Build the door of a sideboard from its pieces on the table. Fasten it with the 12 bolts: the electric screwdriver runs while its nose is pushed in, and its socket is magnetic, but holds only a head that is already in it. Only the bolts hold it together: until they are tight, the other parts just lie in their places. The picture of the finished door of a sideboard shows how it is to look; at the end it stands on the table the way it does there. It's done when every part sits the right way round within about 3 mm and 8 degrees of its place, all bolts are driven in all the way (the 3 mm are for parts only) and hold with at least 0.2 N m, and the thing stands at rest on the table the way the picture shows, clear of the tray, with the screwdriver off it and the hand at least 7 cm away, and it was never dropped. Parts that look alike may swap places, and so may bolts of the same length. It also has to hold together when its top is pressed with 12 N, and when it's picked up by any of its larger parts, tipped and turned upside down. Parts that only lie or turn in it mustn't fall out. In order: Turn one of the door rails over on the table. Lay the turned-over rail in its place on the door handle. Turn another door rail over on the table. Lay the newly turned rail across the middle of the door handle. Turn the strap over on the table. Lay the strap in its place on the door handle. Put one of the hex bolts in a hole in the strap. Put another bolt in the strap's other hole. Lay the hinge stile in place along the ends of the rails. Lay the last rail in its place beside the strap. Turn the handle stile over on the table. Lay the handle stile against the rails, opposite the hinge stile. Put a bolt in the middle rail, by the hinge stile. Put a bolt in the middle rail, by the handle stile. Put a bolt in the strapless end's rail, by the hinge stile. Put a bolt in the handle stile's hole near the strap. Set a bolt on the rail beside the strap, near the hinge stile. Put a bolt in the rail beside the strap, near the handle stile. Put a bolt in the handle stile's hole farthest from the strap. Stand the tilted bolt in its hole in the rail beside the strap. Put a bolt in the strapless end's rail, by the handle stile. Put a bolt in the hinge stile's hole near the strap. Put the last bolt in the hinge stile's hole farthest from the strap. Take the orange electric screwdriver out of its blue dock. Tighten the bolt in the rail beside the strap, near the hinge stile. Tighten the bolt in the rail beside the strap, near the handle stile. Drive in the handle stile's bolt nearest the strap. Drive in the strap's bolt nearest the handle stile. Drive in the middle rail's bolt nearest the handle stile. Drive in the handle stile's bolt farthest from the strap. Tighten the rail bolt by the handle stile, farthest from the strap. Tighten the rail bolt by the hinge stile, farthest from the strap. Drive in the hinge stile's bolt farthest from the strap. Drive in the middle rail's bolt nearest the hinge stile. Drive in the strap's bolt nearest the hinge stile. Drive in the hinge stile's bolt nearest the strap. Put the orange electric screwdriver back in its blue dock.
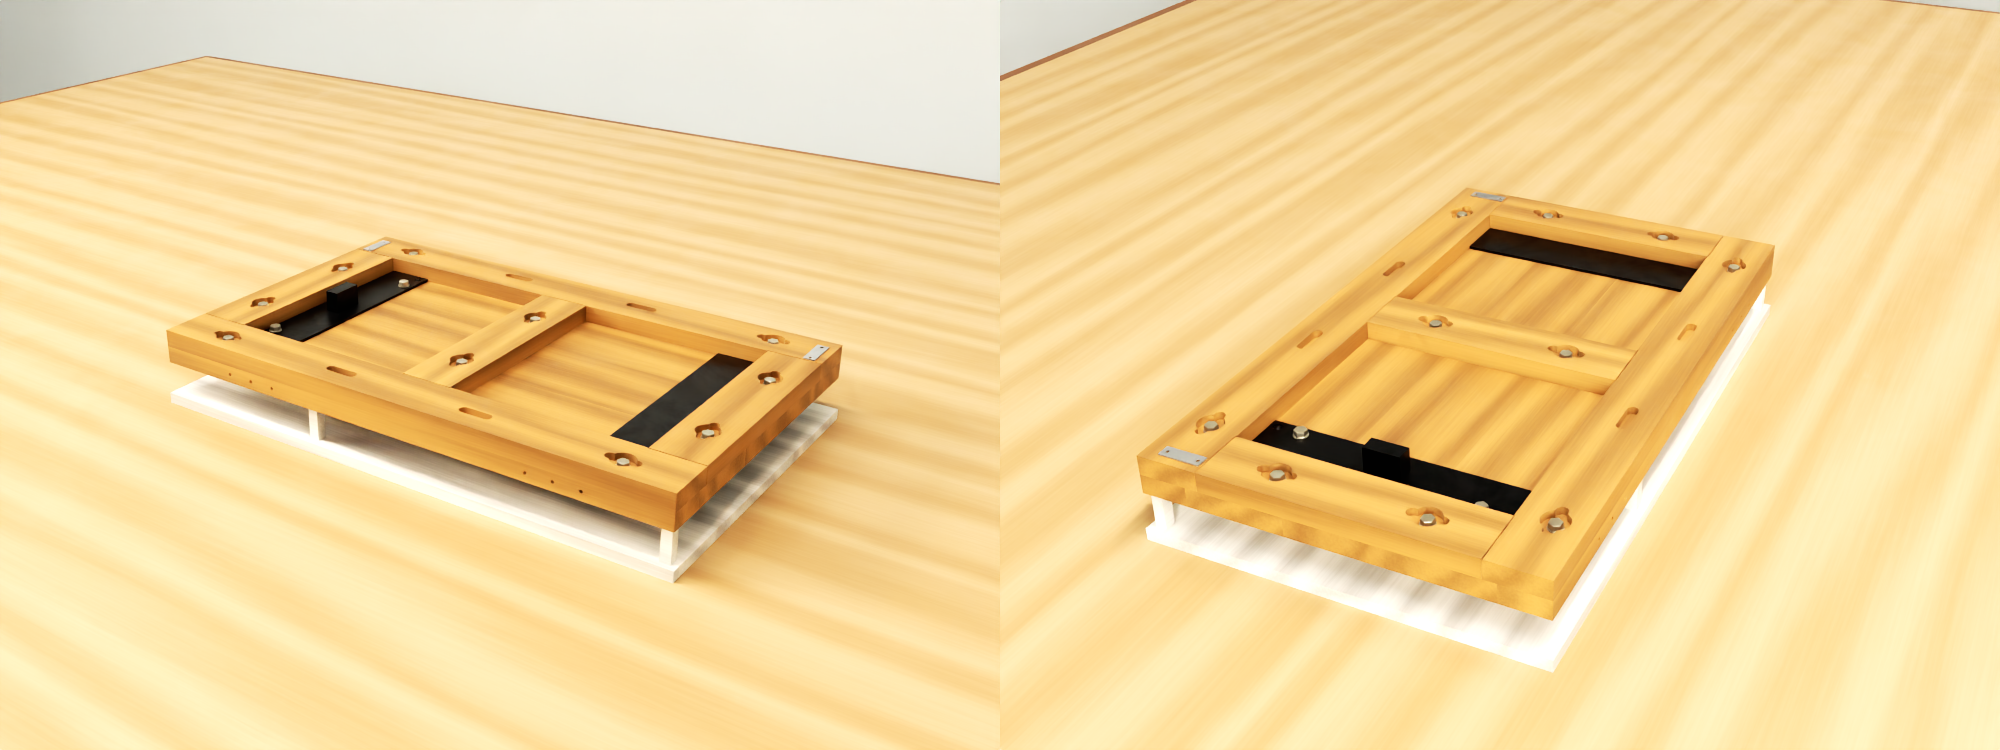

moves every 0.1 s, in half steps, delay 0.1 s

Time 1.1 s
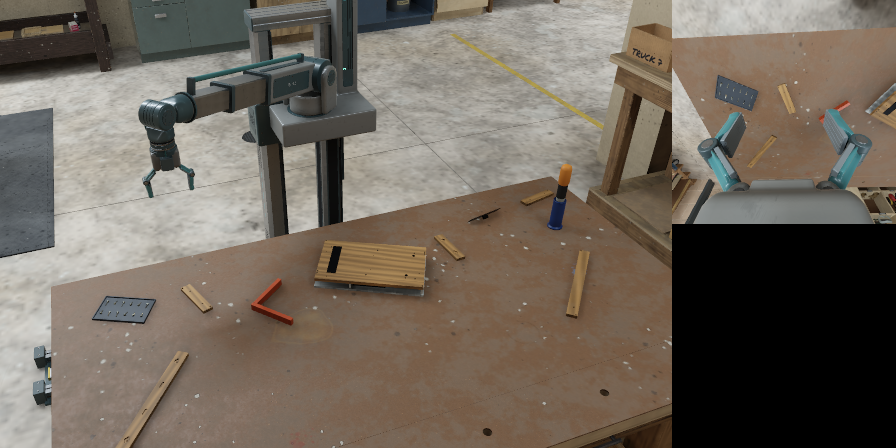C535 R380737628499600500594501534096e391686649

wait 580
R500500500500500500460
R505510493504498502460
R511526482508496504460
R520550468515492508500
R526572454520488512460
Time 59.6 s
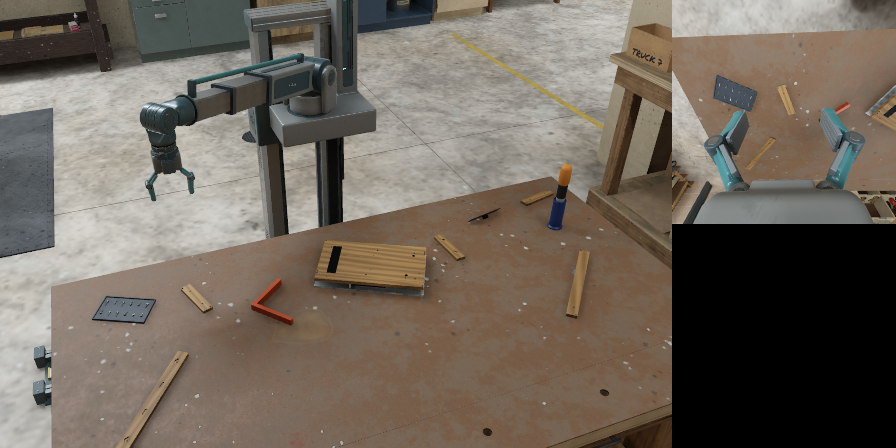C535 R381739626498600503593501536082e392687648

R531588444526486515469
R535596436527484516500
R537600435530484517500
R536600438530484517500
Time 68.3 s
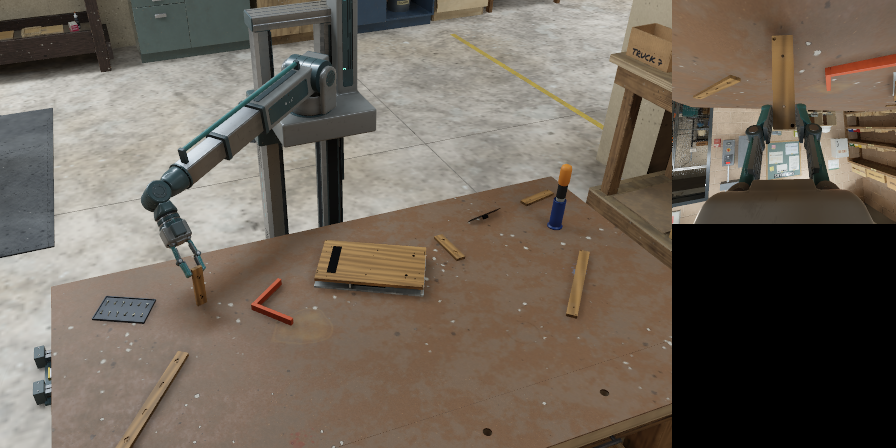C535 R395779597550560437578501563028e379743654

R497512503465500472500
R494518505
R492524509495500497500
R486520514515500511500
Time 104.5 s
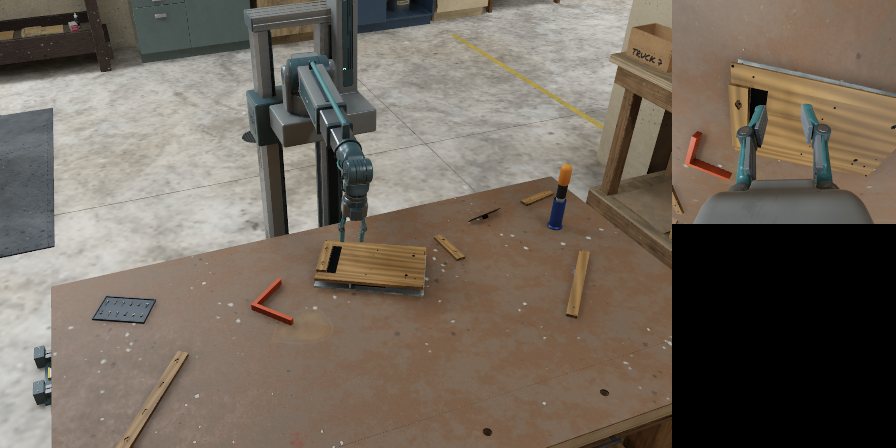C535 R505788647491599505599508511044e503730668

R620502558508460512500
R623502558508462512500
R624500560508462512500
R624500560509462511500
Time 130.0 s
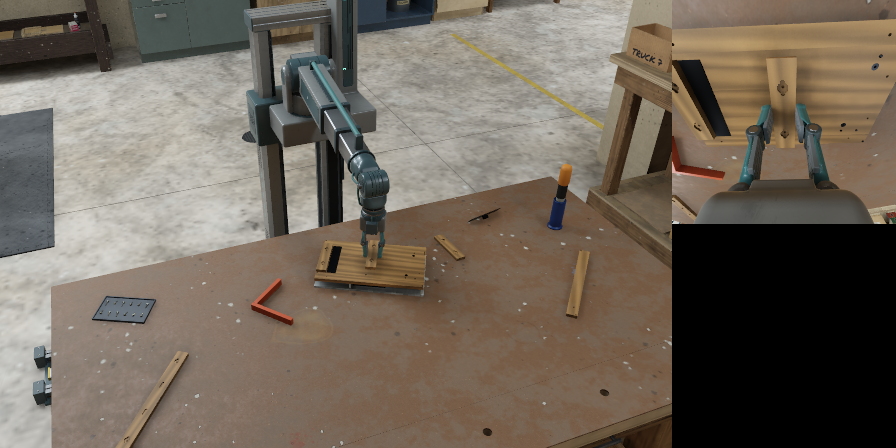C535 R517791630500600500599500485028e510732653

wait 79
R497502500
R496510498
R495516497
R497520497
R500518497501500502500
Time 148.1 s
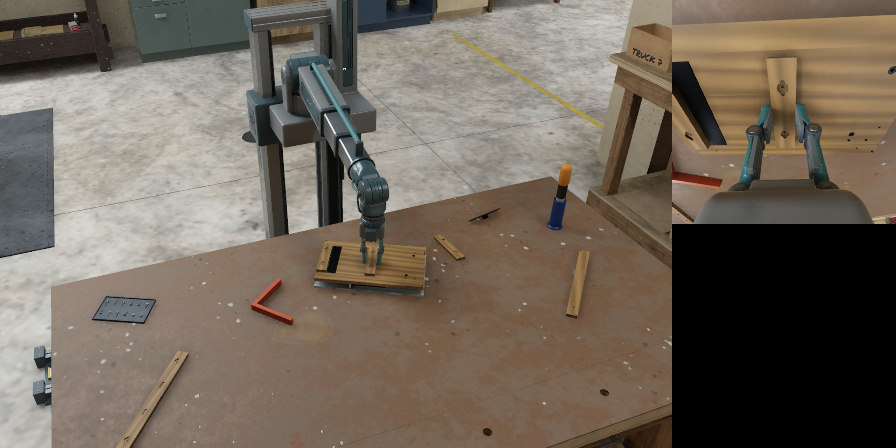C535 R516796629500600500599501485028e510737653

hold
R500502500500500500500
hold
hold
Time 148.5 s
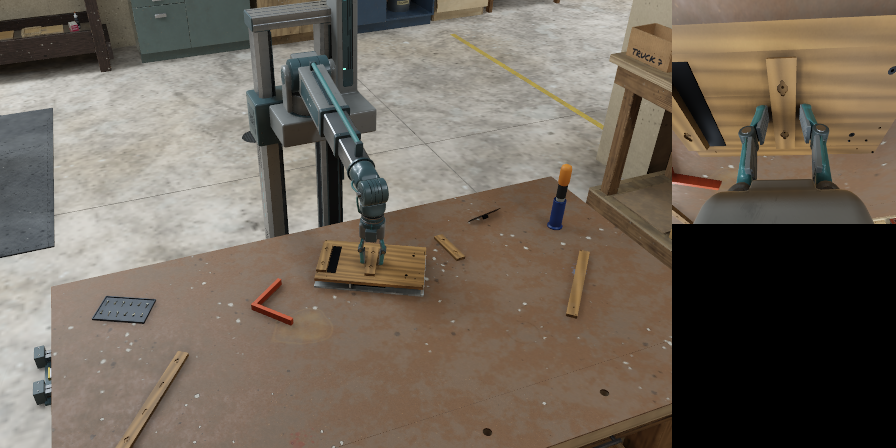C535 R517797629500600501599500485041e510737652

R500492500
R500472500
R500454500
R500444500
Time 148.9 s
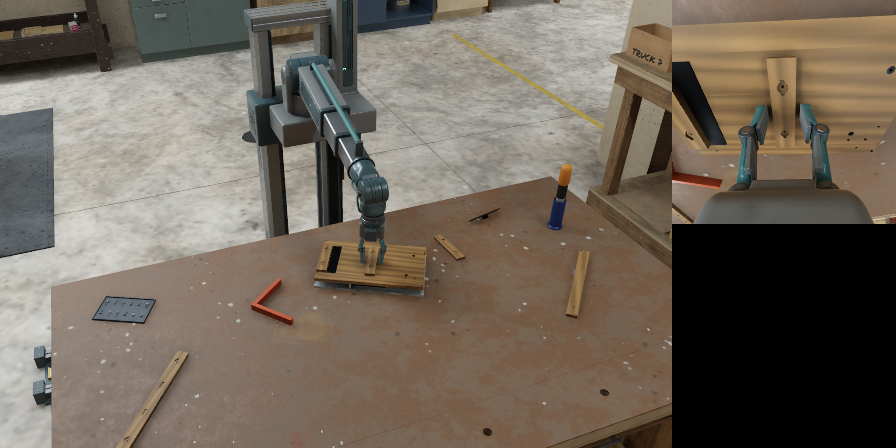C535 R517795629500600501599500485041e510736653

R498450501
R499466498
hold
R500496500
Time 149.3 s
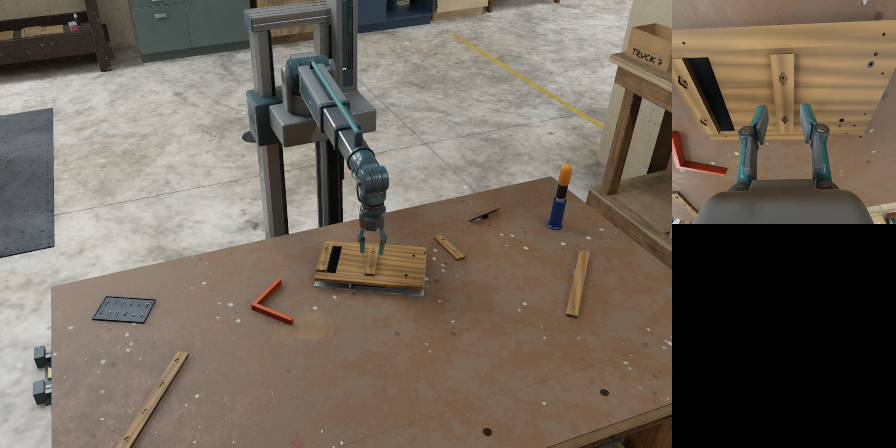C535 R516787630500600501599500485041e509729653

hold
hold
hold
hold
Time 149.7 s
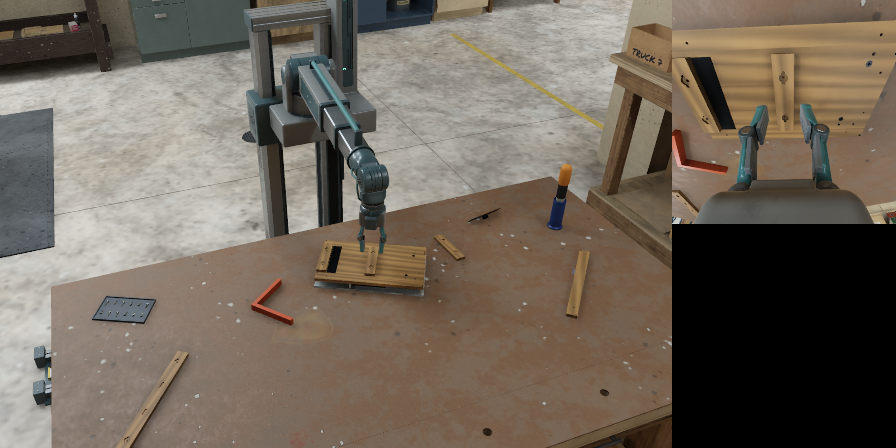C535 R516786630500600501599500485041e509728653

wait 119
R494488505
R486472514
R472448526
R461430538
R454418544
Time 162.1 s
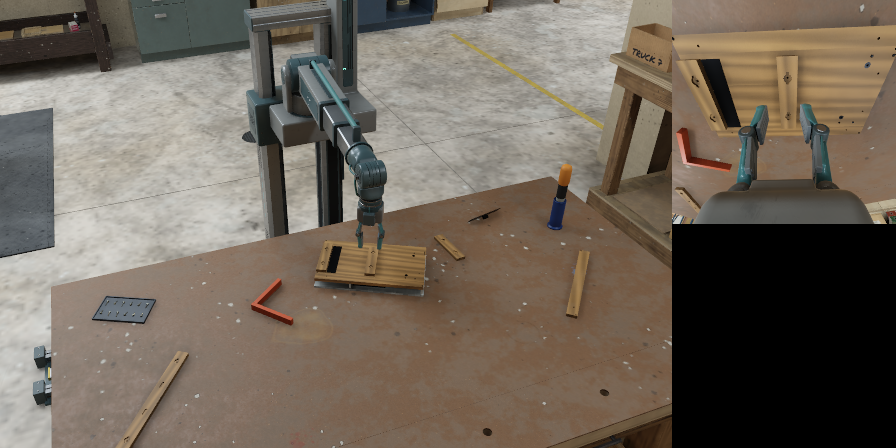C535 R514783631500600501599500485041e508725655

R452410549
R454412547
R458416546
R463430540
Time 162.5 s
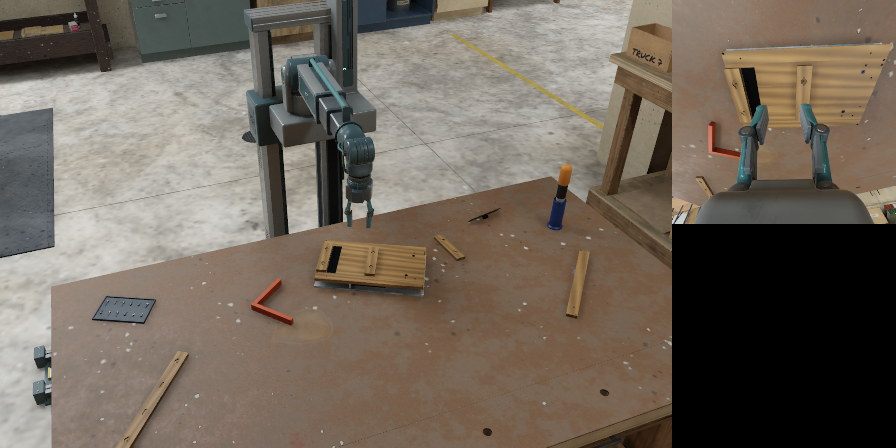C535 R506766640500600500599500485041e499710665

R469444532
R479464518
hold
R497494503
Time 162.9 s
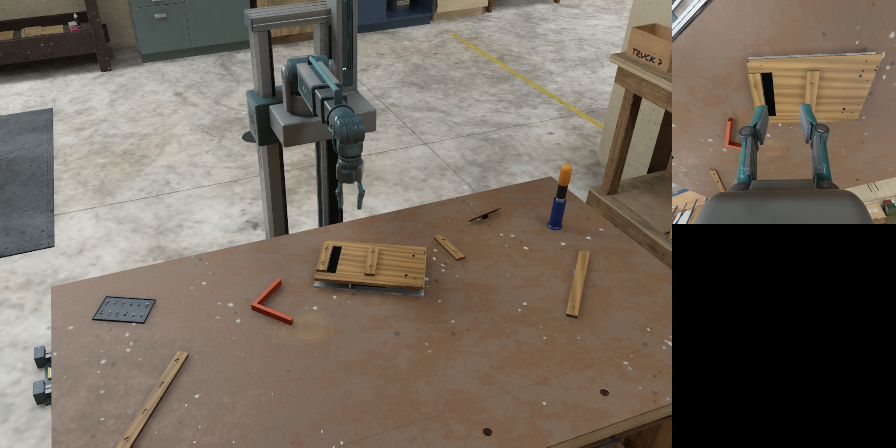C535 R501757645500600500599500485041e495704669

hold
hold
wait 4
B500503500
B500508500
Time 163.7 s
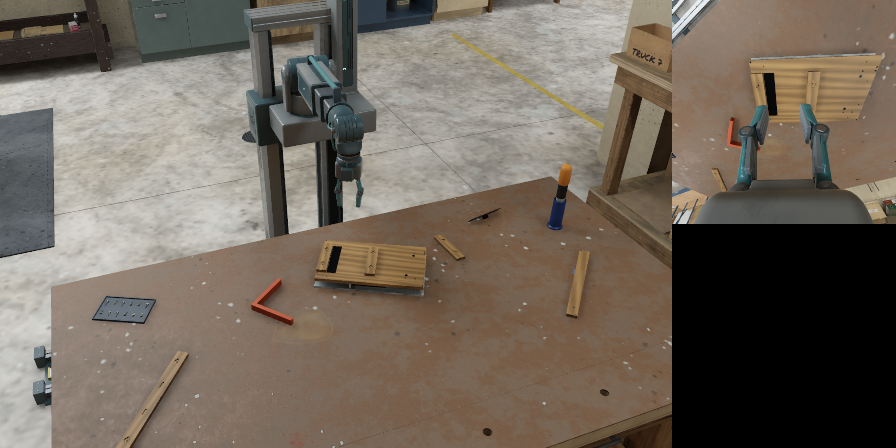C535 R500757645500600501599500485041e495703669

B500515500
B500522500
B500529500
B500534500
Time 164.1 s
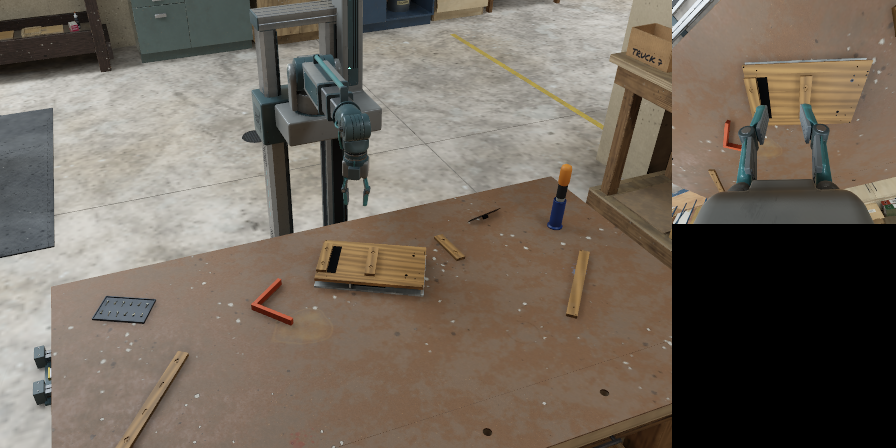C535 R507757648500600501599500485041e500703671

B500540501
B500545501
B500550501
B500555500
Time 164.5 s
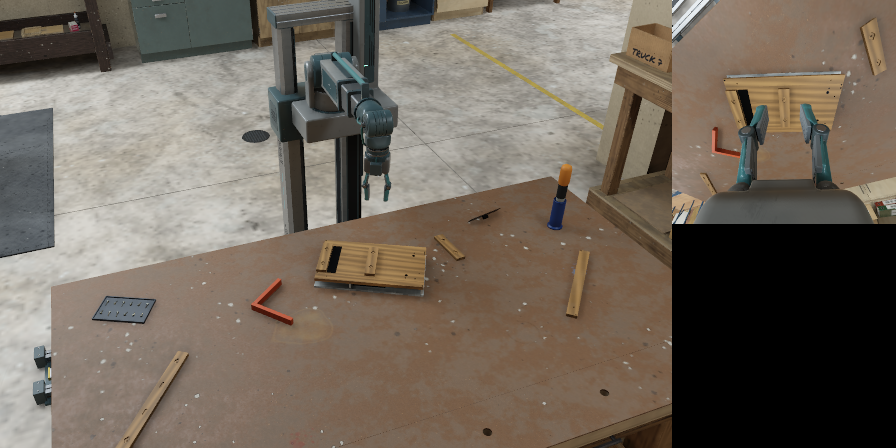C535 R526757654500600501599500486041e520703678

B500560500
B500564500
B500567501
B500570501
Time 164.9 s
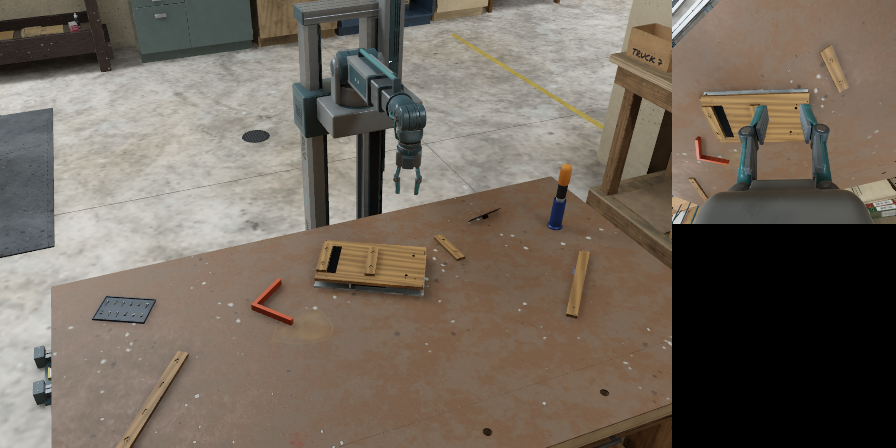C535 R547757662500600501599500486041e538703684

B501572501
B501575500
B500576500
B500577501
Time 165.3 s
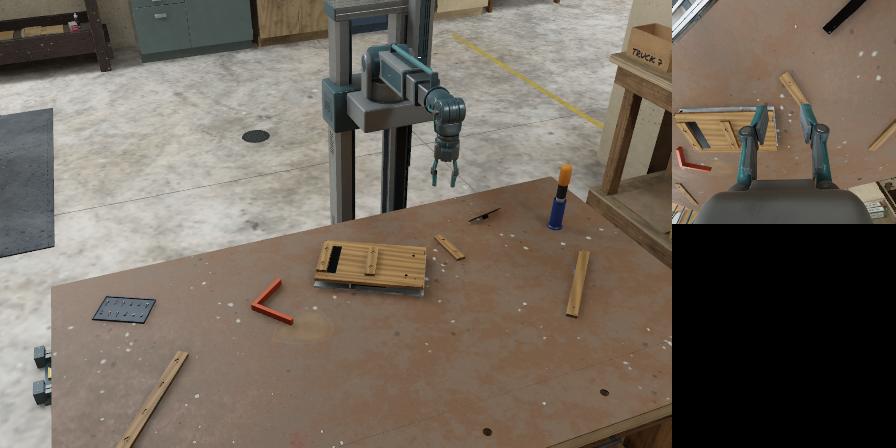C535 R575757672500600501599500486041e566703694

B500578501
B500578501
R500500500 B501577500
B501576501
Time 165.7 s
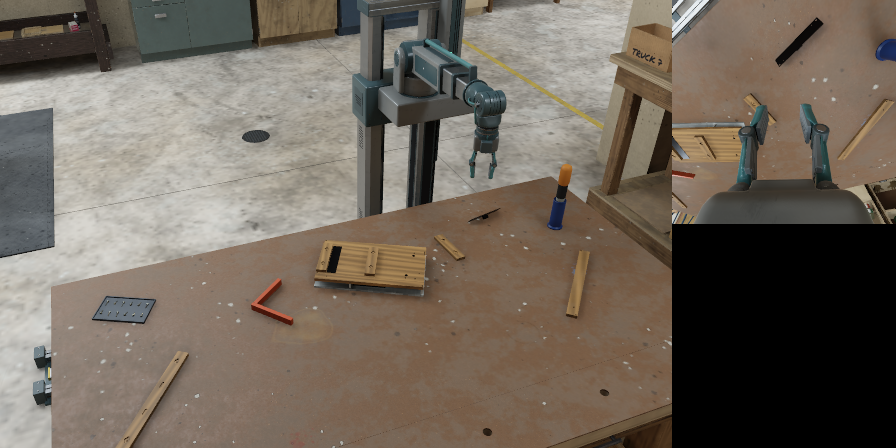C535 R610757685500600501599500486041e604703708

B500574501
B500572501
B501569500
B501566500
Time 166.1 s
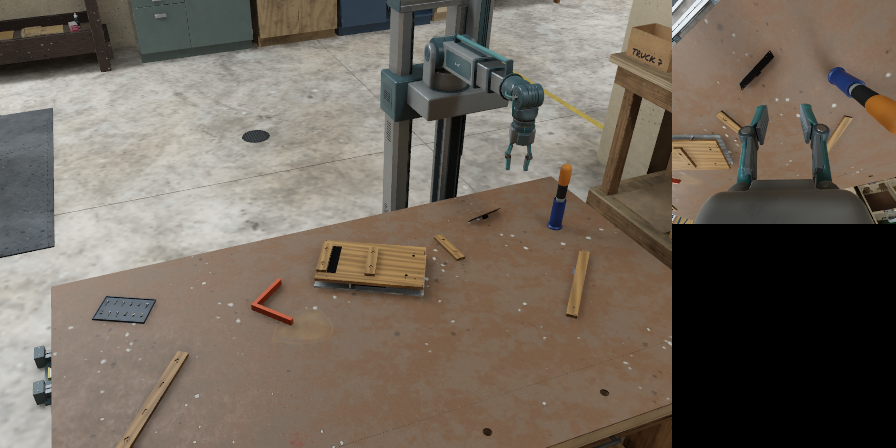C535 R638757695500600501599500486041e632703718

B501562500
B500558501
B500553501
B501548501
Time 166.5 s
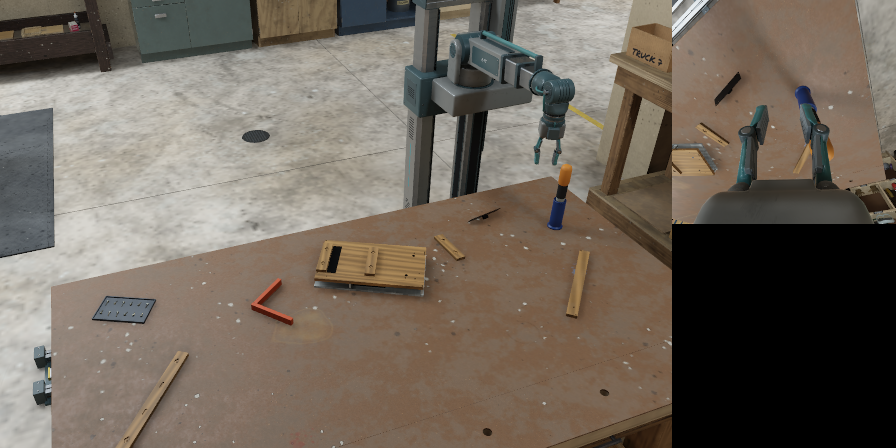C535 R661757704500600501599500486041e656703727

B501543500
B500537500
B500532500
B500526500
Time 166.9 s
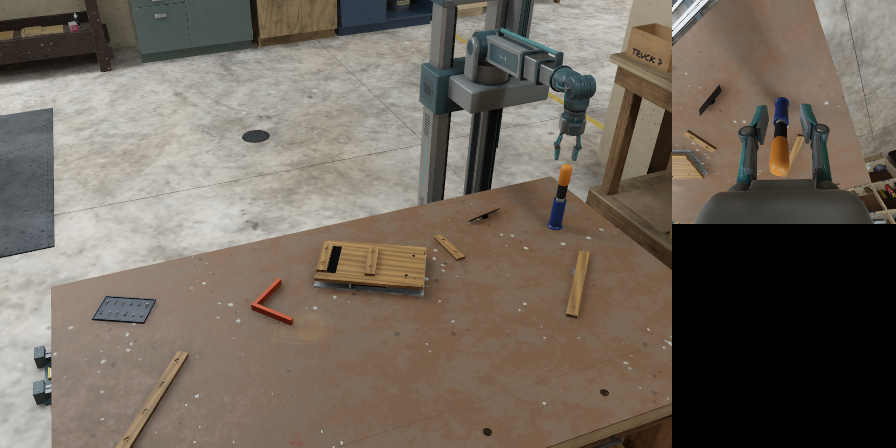C535 R675757708500600501599500486041e668703731

B500519500
B501512500
B501506500
hold
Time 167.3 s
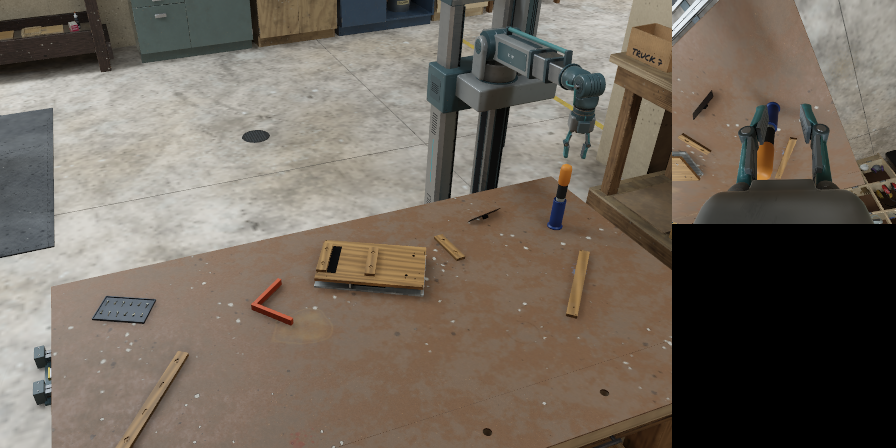C535 R681757711500600501599500486041e676703734

hold
hold
hold
hold
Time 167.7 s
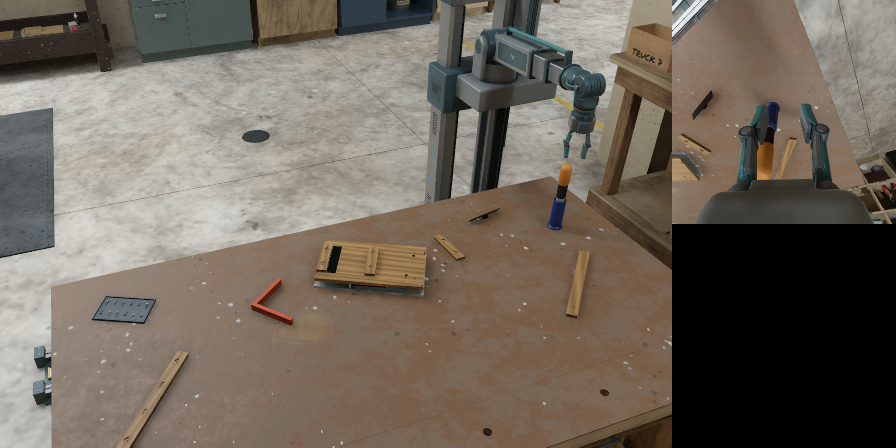C535 R681757711500600501599500486041e676703734

hold
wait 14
R491502502501502502485
R472504508502508506500
R446508514508516512500
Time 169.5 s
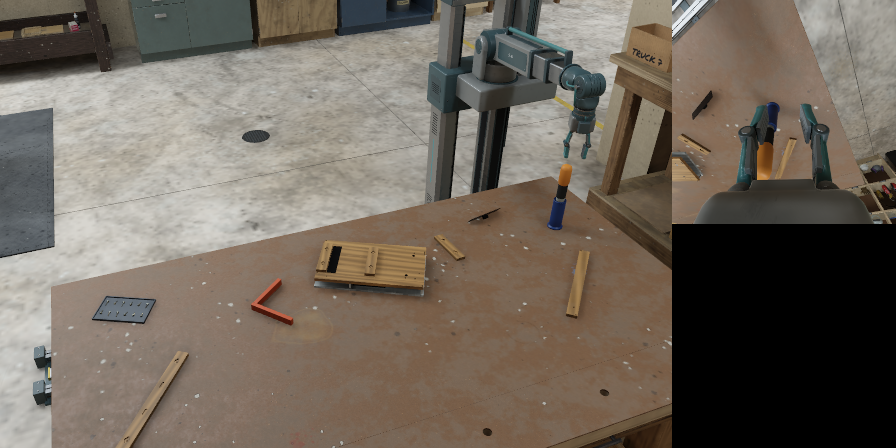C535 R681757711500600501599500486041e676704734

R418512517511524517500
R396518517514530522500
R387526509515534524500
R391534498516536525500
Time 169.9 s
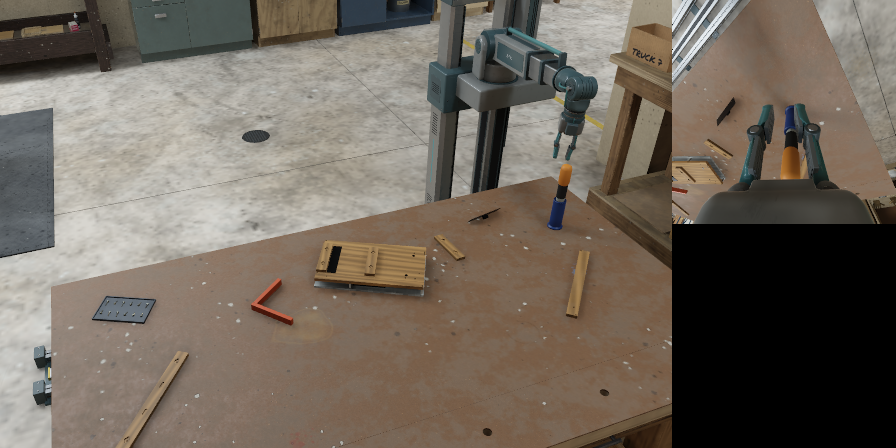C535 R670759713492599506596509475026e670705733

R396544483516536525500
R402552471518536527500
R408562460516536528500
R415566452516536528500
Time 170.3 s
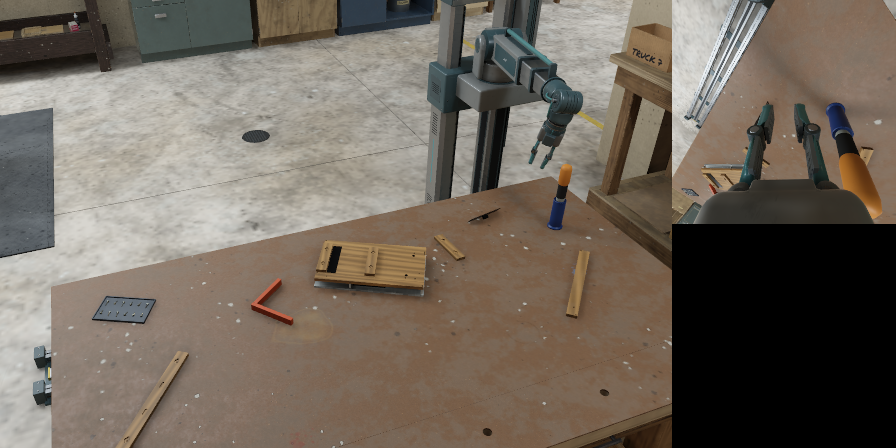C535 R652766711480596519586526457026e660712725

R416570448515534527500
R415570446516534525500
R412570446516536525500
R415570446516536525500
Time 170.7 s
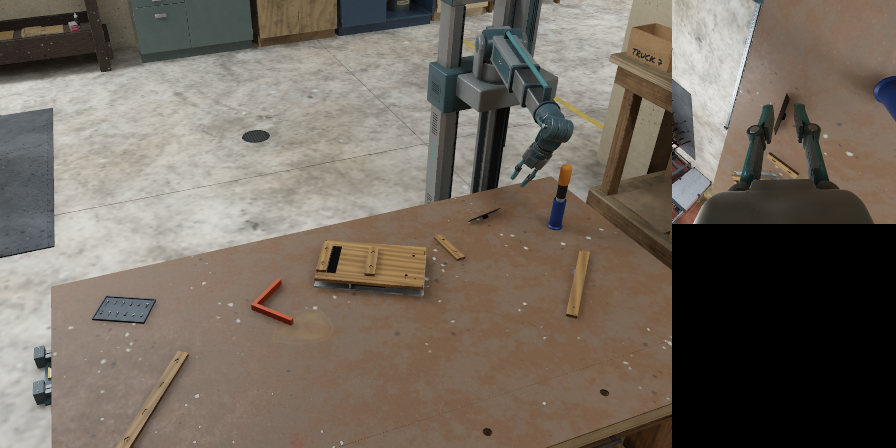C535 R636778702470589535568545443026e650729704

R418570446515534524500
R426564450514530522500
R439552460511524519500
R455538472507518515500
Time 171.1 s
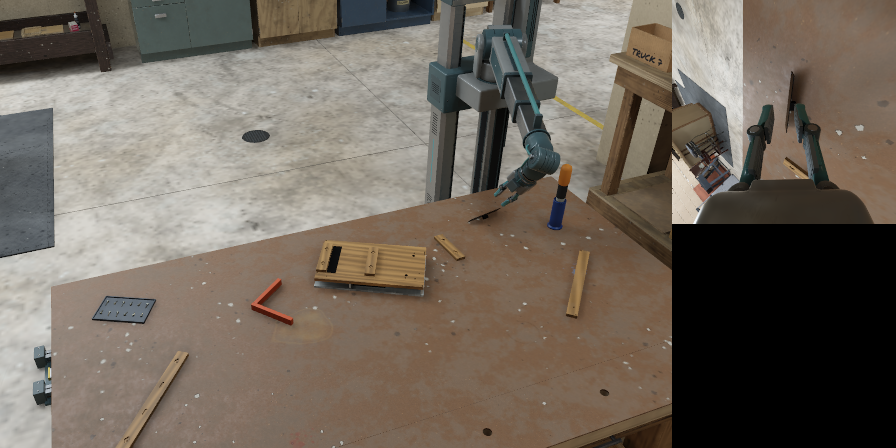C535 R624789694467582547551557436026e643740691

R476520487
hold
hold
R500500500500500500500
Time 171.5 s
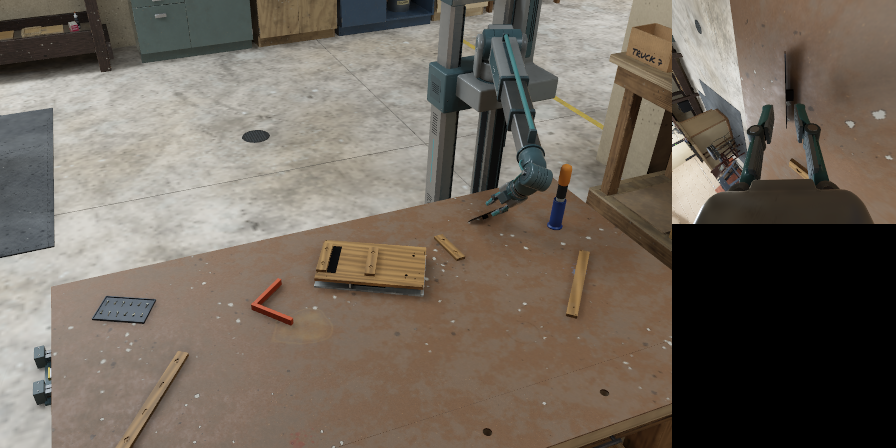C535 R618794690466578553542563434026e638746685

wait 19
R500504503
R493520511
R487534522500502500500
R484540527
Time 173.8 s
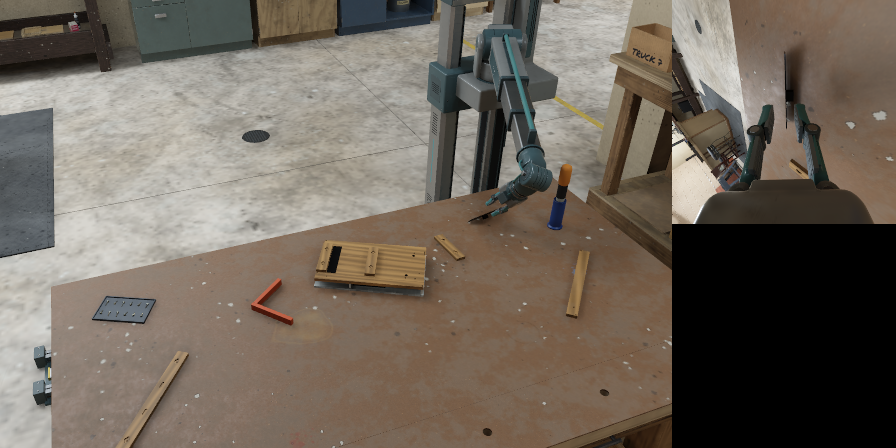C535 R617795691466578553542563434026e637748686

R484536524
R487530519
R490522513
hold
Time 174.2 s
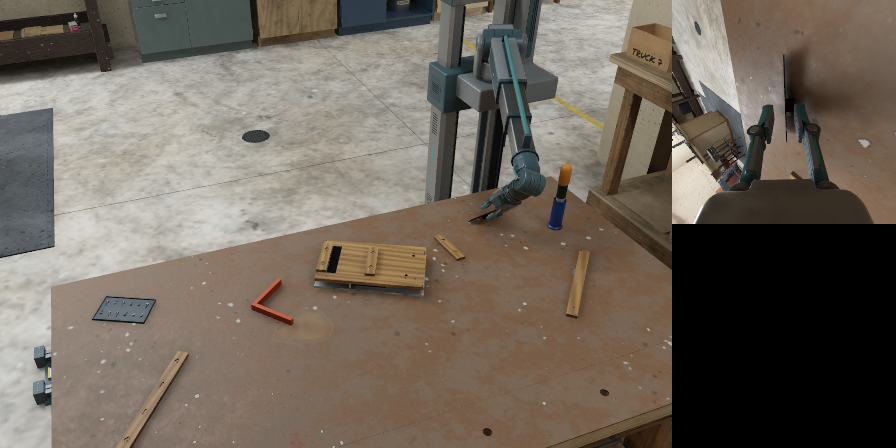C535 R615801695467578553541563434026e635752689

R498506504
R500502500500500500474
hold
R500500500
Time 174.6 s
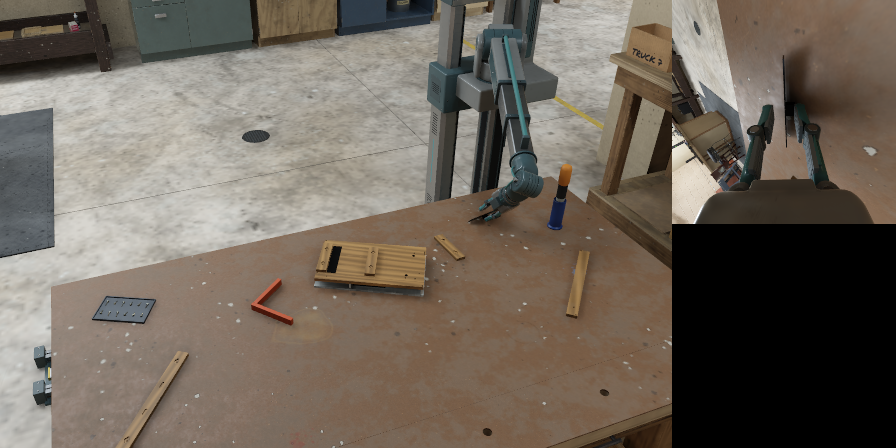C535 R614802696467578553541563434021e635754690

hold
hold
hold
hold
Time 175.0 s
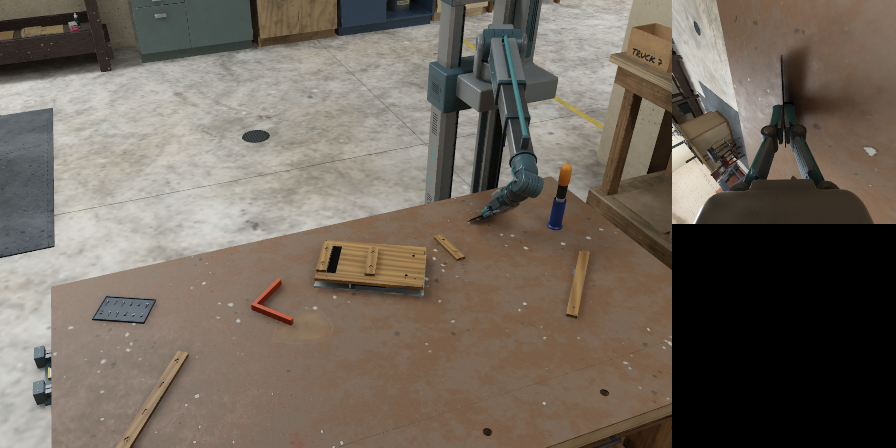C535 R614802696467578553541563434001e635754690

hold
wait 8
R498498501490500495500
R497496505478500487500
R492492509468500480500
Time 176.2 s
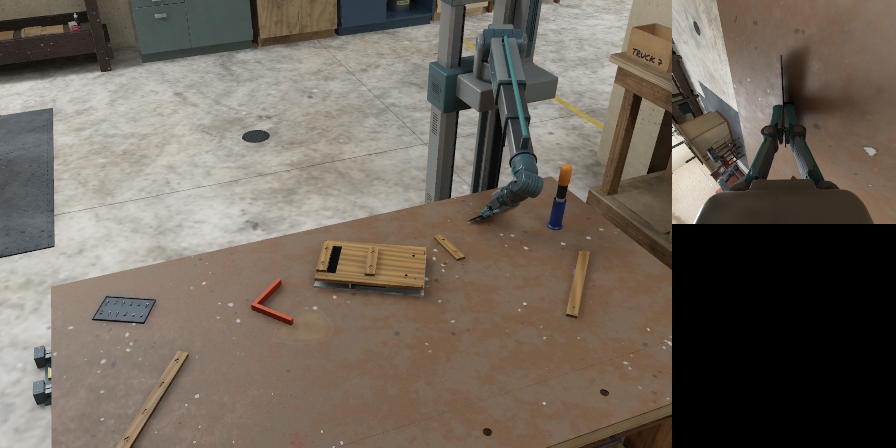C535 R614802696467579552542562433000e635753690

R492490512462500477500
R492492512461500476500
R496494514460500474500
R496494514458500475500
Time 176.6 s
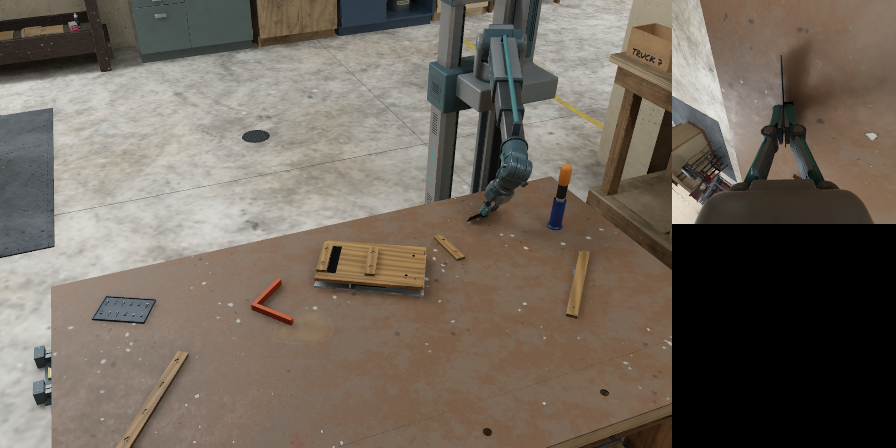C535 R613801697477591535548542423000e628746701

R495494512458500475500
R493494511458500475500
R491496511458500475500
R492500512458500475500
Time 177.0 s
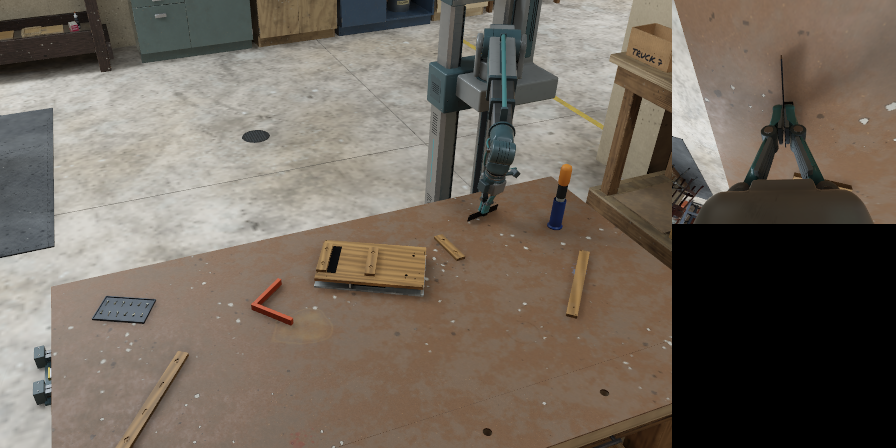C535 R612800700492599512553515416000e621741716

R493502511460500474500
R493504511460500474500
R493504511460500474500
R493504511458500475500
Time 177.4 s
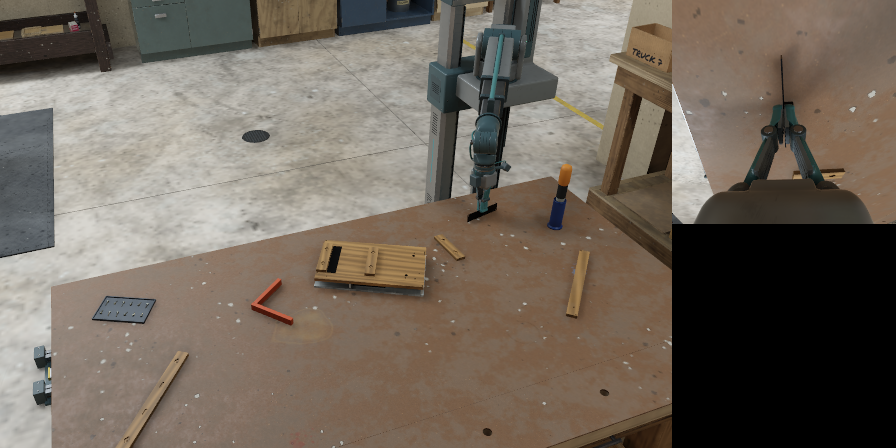C535 R611801702507599489553487416000e613741731

R493506511459500477500
R493506511461500476500
R495506512461500476500
R495508512460500474500
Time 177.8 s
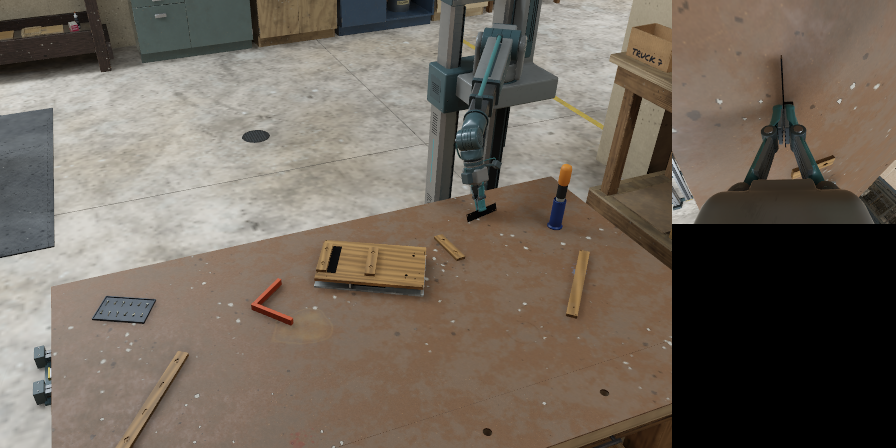C535 R610802704521591465549459423000e606745745

R496510511461502476500
R496510508462500477500
R496510508465500477500
R497508505473500484500
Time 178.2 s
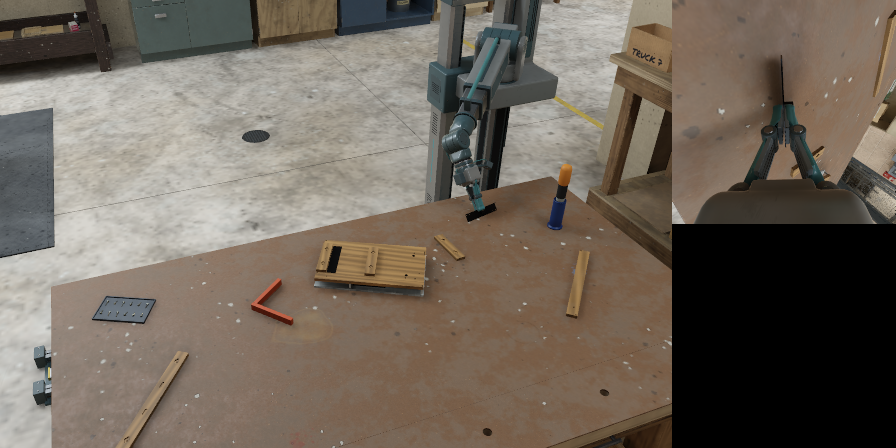C535 R609803706534577445541436435000e600752757

hold
hold
hold
hold
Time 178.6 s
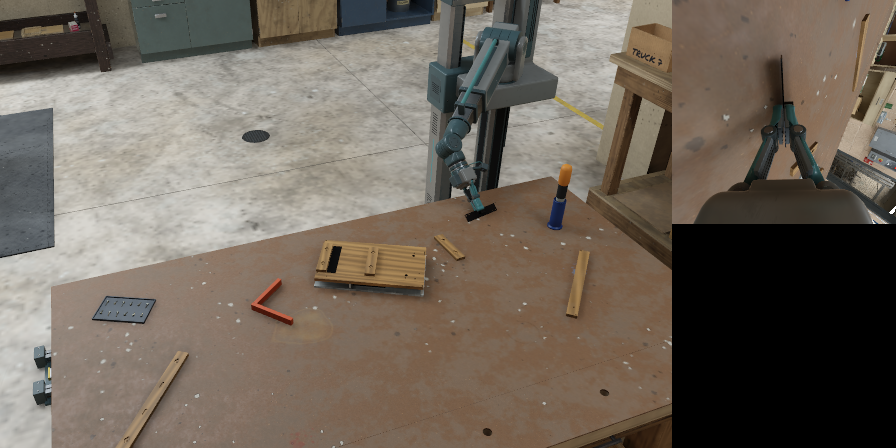C535 R608804706539567436536425444000e597758762

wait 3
R500502500500500500514
hold
hold
R500500503500500500493
R496502508500500500488
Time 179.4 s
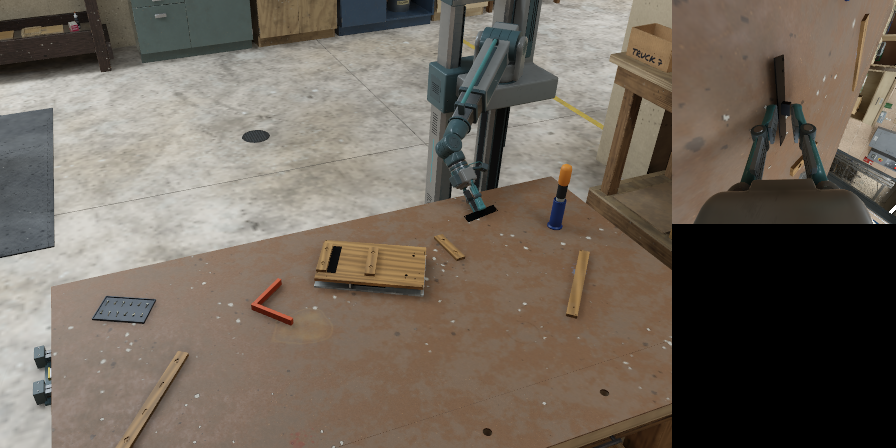C535 R608804706539567436536425444019e597758762

R493500514
R490498516
R489488518
R489478518501498502525
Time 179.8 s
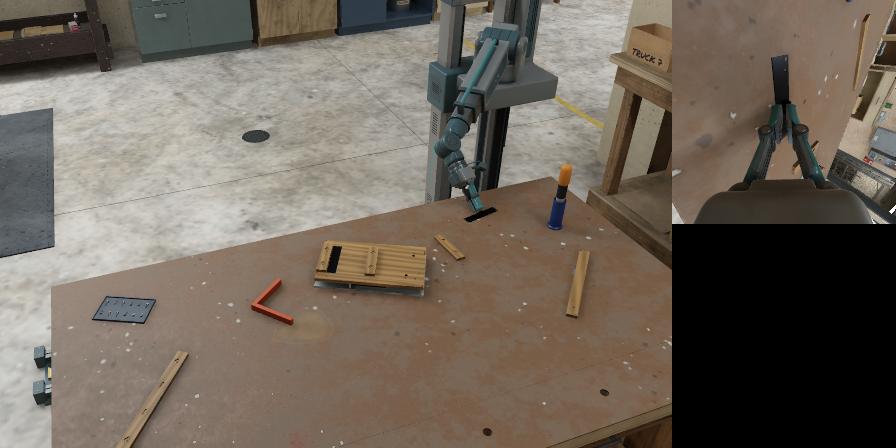C535 R608804708539566436536425444007e597758764

R492472515502490506500
R496474508503480513500
R501480502504470517500
R502488496505464522500
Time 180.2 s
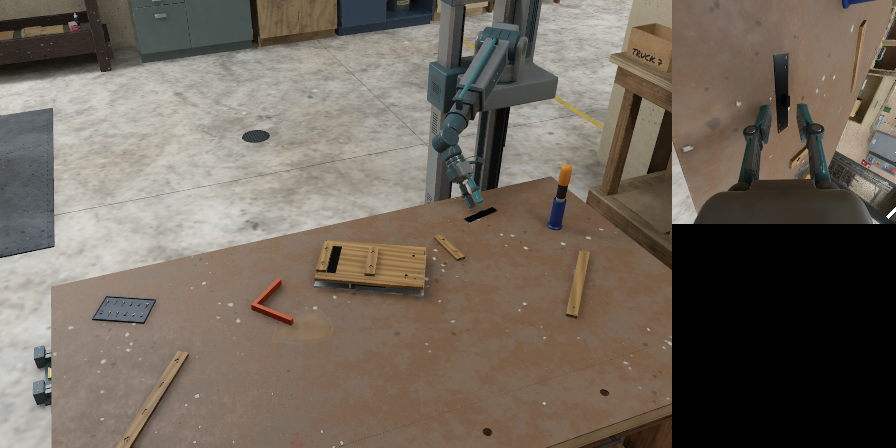C535 R606800711540568439541427445032e595753765

R505492493507462523500
R505496493505462525500
R506494492505462525500
R505496493507462523500
